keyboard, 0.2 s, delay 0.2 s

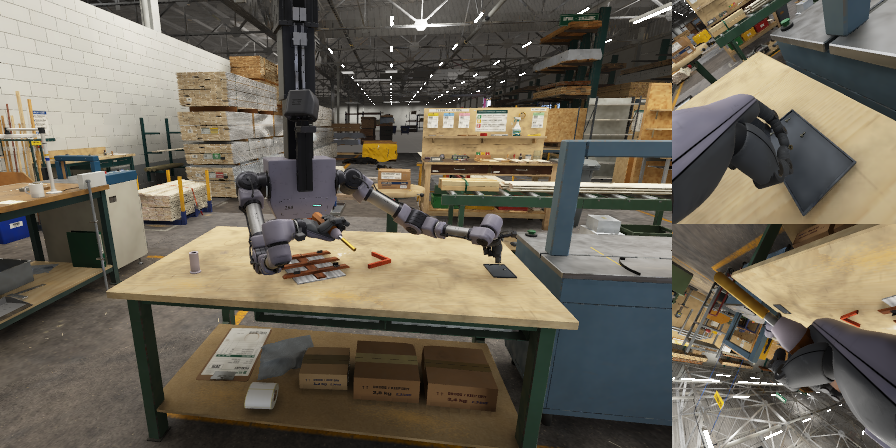R 29 267 1109, 77 -60 23, 47 77 43, 0, tips 35 62 104, 21 37 69, 5 36 69, -11 31 64, -25 29 62. L 702 580 1512, 15 98 -9, -34 -3 -94, 0, tips 16 -40 108, 21 -52 109, 5 -44 68, -12 -41 61, -27 -39 55. Base. Camera 1384, 0 26 97, 100 0 0

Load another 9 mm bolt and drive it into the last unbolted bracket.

R> ring 0 -1 0 L> a22 r2 s36 i1 e10 j2
